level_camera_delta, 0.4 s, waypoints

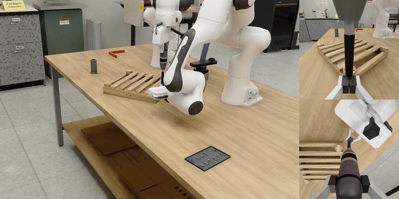R 75 360 1475, 0 100 0, -41 0 -91, 35. L 78 540 1468, -44 0 90, 90 0 44, 1. Camera 658, 1 38 92, 100 -3 0

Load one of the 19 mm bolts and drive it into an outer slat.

R500498500500500500465 L500498500500500500499
